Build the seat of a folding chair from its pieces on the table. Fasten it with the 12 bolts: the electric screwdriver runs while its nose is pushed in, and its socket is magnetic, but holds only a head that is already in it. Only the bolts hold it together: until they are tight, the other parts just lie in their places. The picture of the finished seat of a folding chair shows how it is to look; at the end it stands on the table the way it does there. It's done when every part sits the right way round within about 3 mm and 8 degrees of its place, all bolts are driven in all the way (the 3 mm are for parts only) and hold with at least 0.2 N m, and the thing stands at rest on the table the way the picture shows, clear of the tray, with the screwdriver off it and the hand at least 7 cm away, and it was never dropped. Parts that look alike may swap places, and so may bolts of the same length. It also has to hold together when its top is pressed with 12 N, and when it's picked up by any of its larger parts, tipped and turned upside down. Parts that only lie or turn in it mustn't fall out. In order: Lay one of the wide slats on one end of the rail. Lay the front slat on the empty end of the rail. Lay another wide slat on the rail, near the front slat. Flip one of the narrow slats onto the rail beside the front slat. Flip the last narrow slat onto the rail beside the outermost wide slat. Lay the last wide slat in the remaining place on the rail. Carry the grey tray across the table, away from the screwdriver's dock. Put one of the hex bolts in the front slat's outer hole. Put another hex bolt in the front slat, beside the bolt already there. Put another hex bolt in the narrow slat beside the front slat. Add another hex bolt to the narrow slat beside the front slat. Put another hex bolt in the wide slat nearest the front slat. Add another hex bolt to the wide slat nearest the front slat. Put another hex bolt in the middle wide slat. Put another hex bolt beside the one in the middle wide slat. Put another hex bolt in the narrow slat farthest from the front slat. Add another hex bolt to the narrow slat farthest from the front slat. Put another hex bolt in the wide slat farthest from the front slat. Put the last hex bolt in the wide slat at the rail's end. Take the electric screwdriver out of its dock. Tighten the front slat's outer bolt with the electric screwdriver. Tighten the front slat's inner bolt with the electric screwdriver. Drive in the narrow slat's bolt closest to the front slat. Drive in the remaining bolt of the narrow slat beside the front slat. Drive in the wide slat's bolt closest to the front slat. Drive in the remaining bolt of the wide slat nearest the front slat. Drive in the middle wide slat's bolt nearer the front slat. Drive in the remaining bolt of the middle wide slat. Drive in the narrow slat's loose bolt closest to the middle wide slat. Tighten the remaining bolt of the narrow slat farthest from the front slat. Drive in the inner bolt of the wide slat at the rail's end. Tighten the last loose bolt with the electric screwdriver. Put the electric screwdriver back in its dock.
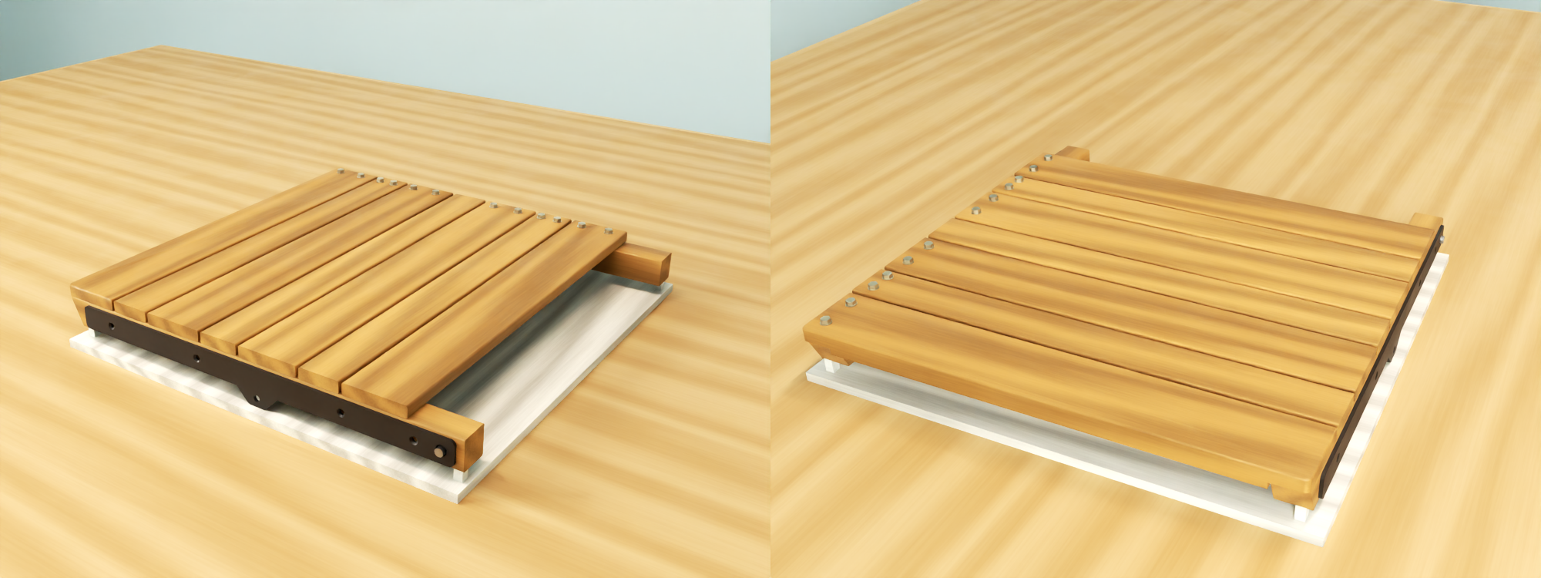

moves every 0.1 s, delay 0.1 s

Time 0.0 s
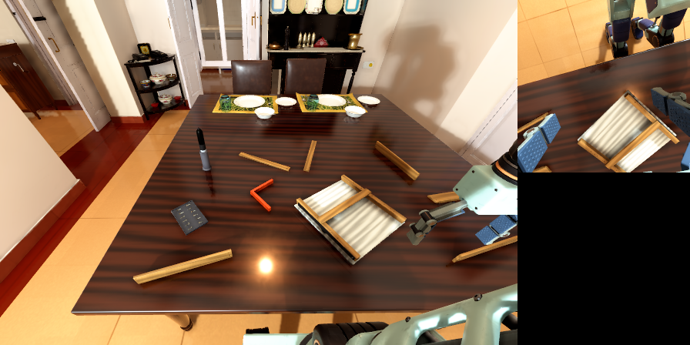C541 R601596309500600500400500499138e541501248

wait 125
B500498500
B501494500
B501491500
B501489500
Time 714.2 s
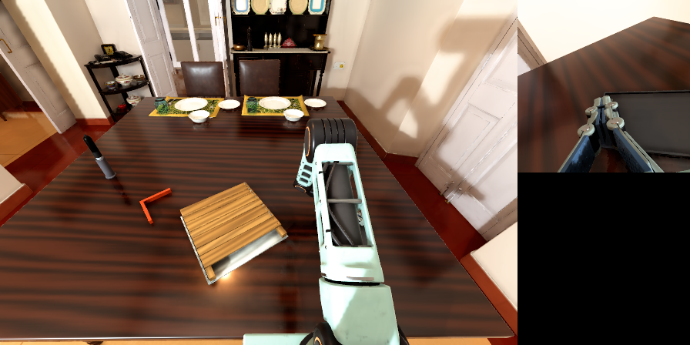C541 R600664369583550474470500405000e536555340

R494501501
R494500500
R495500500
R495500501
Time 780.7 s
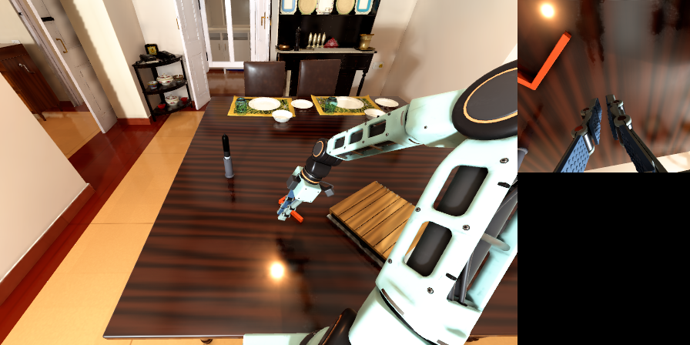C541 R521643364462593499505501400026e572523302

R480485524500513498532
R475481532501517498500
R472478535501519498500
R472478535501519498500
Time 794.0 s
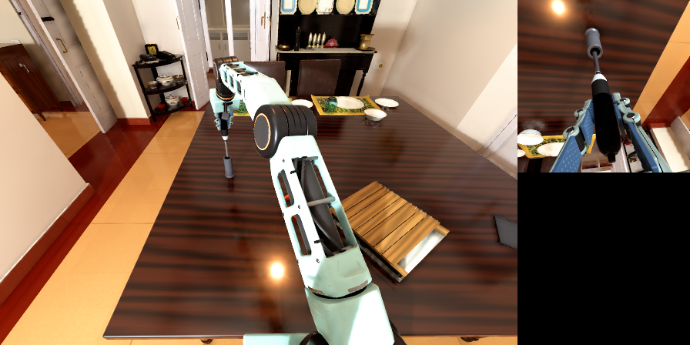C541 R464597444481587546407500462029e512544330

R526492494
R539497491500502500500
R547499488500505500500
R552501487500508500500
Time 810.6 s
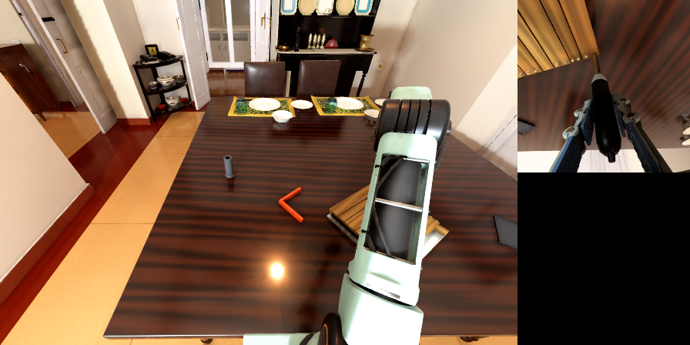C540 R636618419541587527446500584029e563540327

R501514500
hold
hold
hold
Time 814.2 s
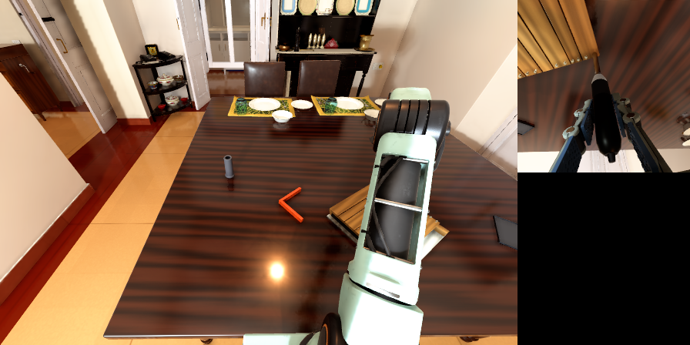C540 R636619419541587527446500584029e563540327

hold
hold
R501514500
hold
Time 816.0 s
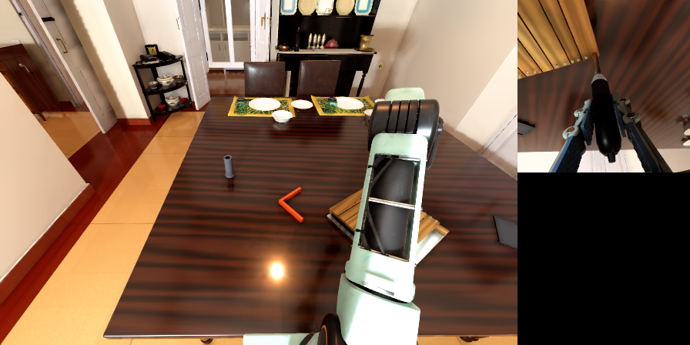C540 R636619419542587526446500584029e561541328

hold
hold
hold
hold
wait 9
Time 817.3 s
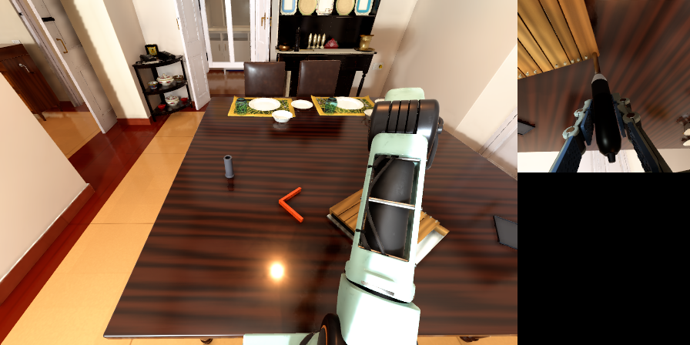C540 R636619419542587526446500584029e561541328

hold
hold
hold
hold
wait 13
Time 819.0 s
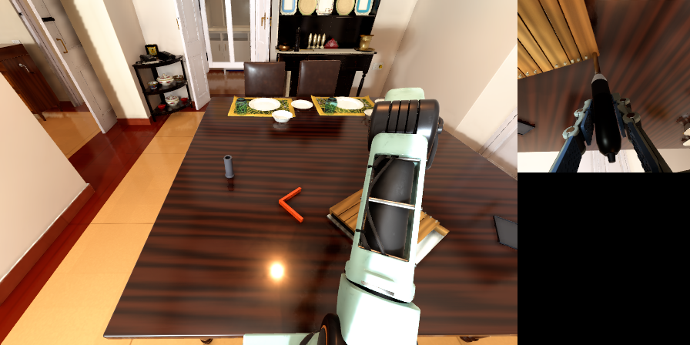C540 R636619419542587526446500584029e561541328

hold
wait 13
R501513500
R501507500
R501499500
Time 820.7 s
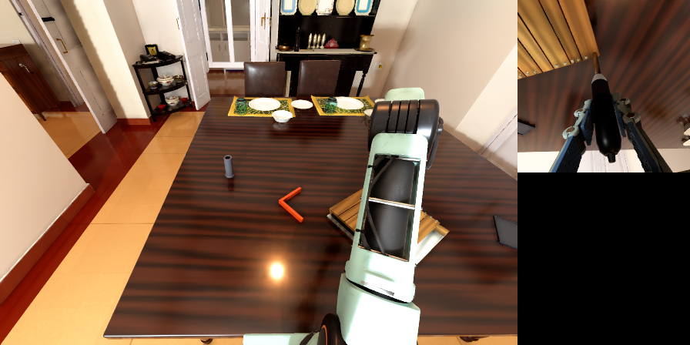C540 R636619419542587526446500584029e561541328

R501493499
R501491497
R504490493
R506492489
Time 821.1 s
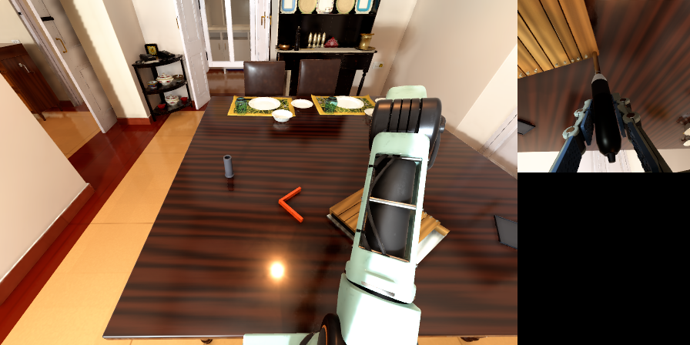C541 R636617418541587526447500585029e560540326

R505501490
R504502493
R502500496
R501500498
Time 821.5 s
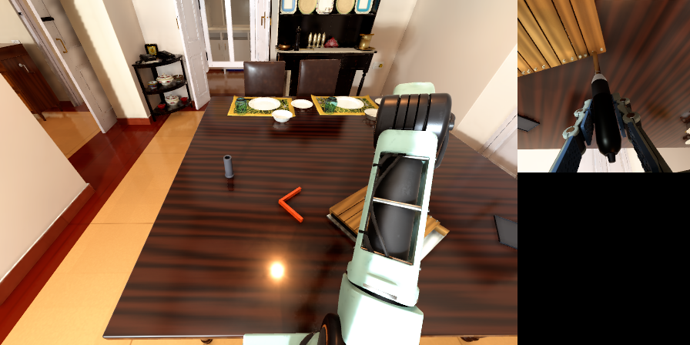C541 R639616415542587526447501585029e561537325

hold
hold
hold
hold
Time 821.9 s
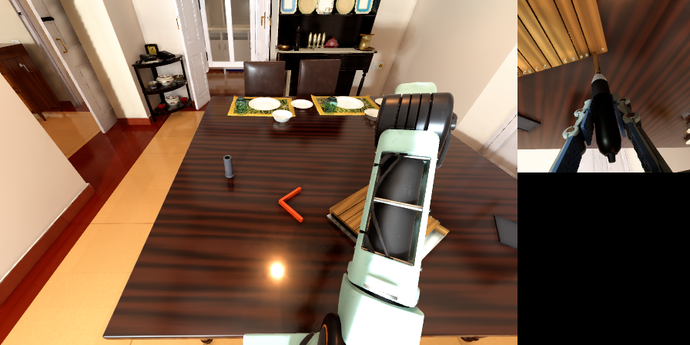C541 R639616414542587526447500585029e561537324

hold
hold
hold
hold
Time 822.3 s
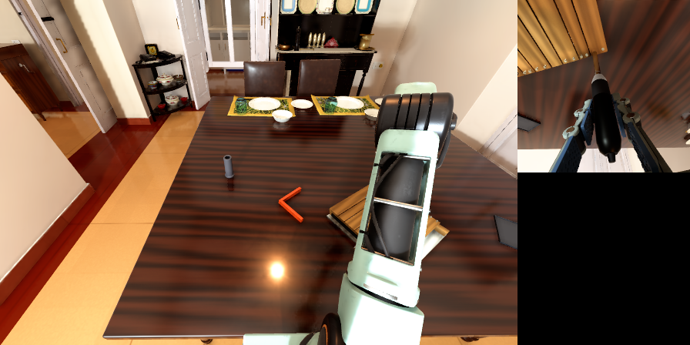C541 R639616414542587526447500585029e561537324

hold
hold
hold
hold
hold
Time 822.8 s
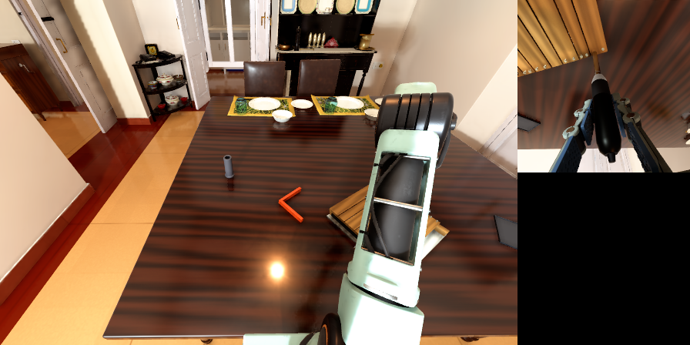C541 R639616414542587526447500585029e561537324

hold
hold
hold
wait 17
R500500500
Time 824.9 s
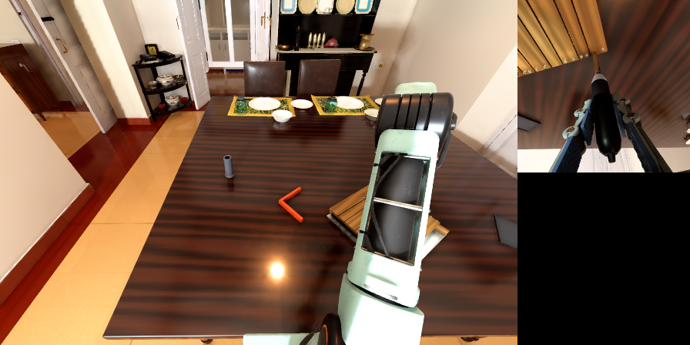C541 R639616414542587526447500585029e561537324

R500501500
R500503500
R500507500
R500511500
R500511500
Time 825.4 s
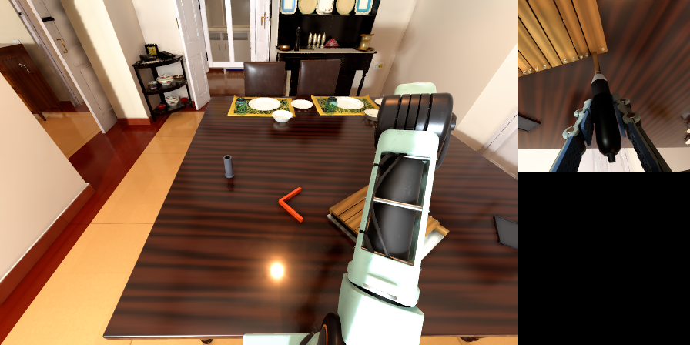C541 R639617414542587526447500585029e561537325

R500510500
R500511500
R500512500
R500513500
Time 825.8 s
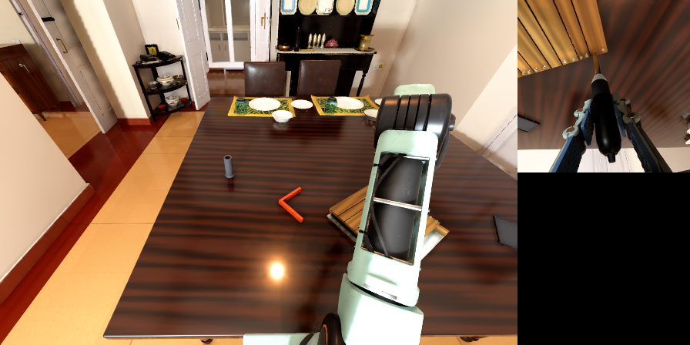C541 R639617415542587526447500584029e561538325

hold
R500512500
hold
R500513500
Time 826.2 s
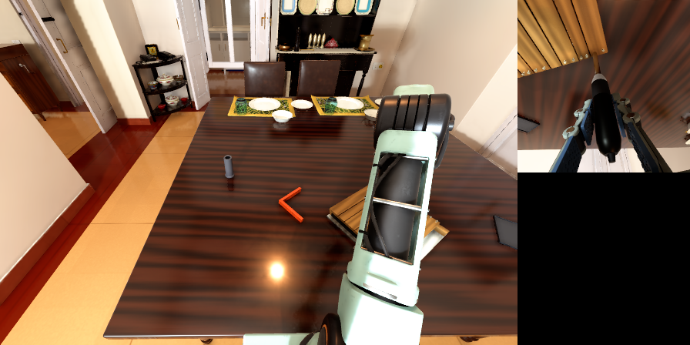C541 R639617415542587526446500584029e561538325

hold
hold
R500513500
hold
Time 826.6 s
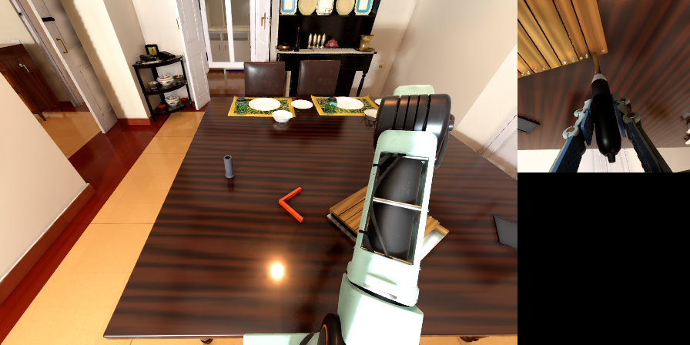C541 R639618415542587526446500584029e561538325

R500513500
hold
R500514500
hold
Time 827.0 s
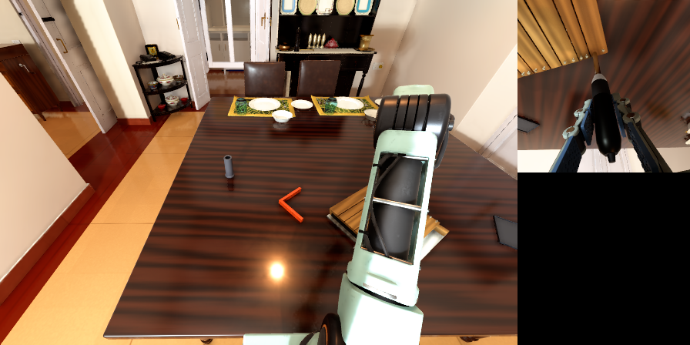C541 R639618415542587526446500584029e561538326

hold
hold
hold
hold
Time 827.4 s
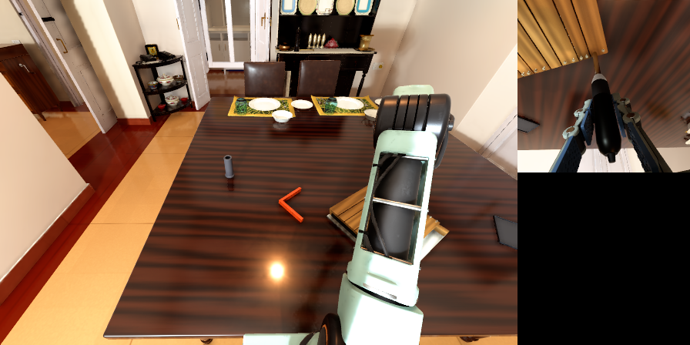C540 R639618415542587526446500584029e561538326

hold
hold
hold
hold
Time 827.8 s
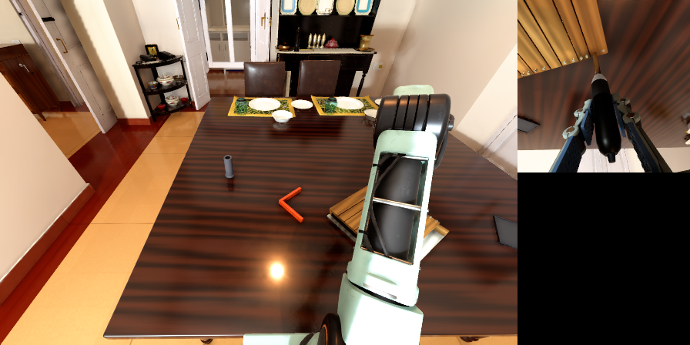C541 R639618415542587526446500584029e561538326

R500514500
hold
hold
hold
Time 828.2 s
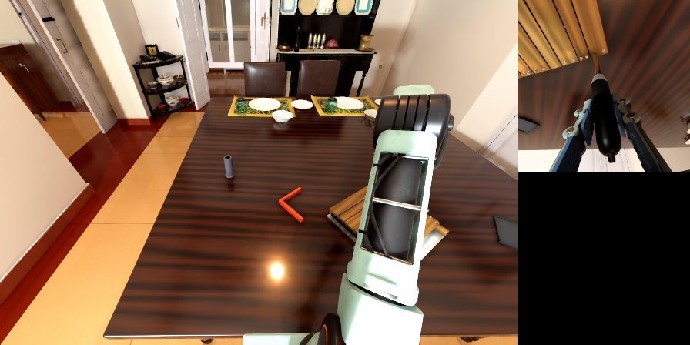C540 R639618415542587526446500584029e561538326

hold
hold
hold
hold
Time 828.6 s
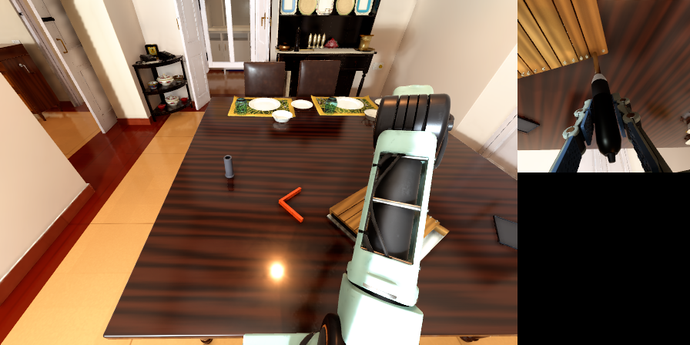C540 R639618415542587526446500584029e561538326

hold
R500514500
hold
hold
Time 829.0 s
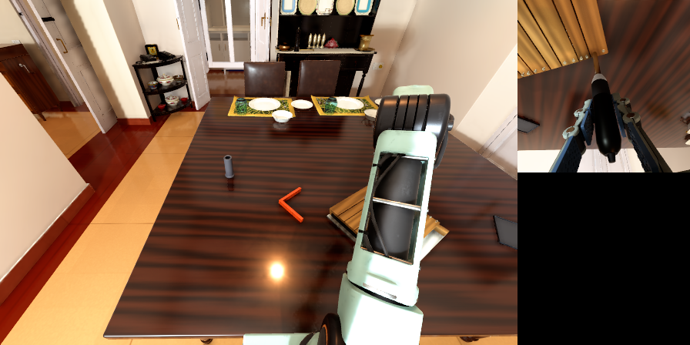C540 R639618415542587526446500584029e561538326

hold
hold
hold
hold
